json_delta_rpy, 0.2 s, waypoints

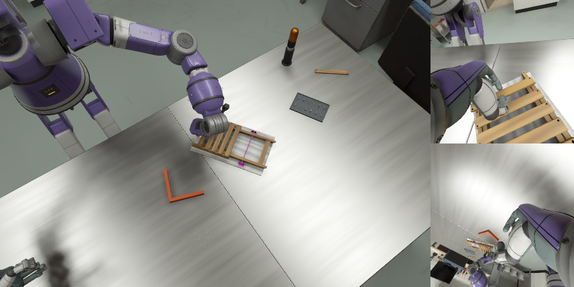R 557 -220 245, 0 100 -1, 0 -1 -100, 16, tips 18 25 106, 17 68 108, 6 44 74, -10 41 66. L 362 423 32, 0 29 -96, 83 54 17, 6, tips 17 -32 106, 18 -62 108, 7 -45 63, -10 -43 56. Base. Camera 896 149 1100, -39 23 -89, 55 83 -3

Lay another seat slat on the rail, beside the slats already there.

{"right": {"position": {"x": 0.1, "y": 0.0, "z": -0.1}, "rotation": {"roll": -0.3, "pitch": -0.3, "yaw": -0.3}, "thumb": {"thumb_x": 0.0, "thumb_y": 0.1, "thumb_z": -0.1}, "index": {"index_x": 0.6, "index_y": 0.1, "index_z": -0.1}, "middle": {"middle_x": 0.0, "middle_y": 0.0, "middle_z": -0.5}, "ring": {"ring_x": 0.0, "ring_y": 0.2, "ring_z": -0.4}}, "left": {"position": {"x": 1.4, "y": 0.6, "z": 0.7}, "rotation": {"roll": 0.0, "pitch": 0.0, "yaw": 0.7}, "grip": 0.00, "thumb": {"thumb_x": 0.3, "thumb_y": -5.0, "thumb_z": -2.1}, "index": {"index_x": 1.3, "index_y": 4.1, "index_z": -2.2}, "middle": {"middle_x": 0.0, "middle_y": 0.1, "middle_z": 0.9}, "ring": {"ring_x": 0.0, "ring_y": -0.1, "ring_z": 0.6}}, "base": {"forward": 0.0, "left": -0.1, "turn_left": 0.0}}
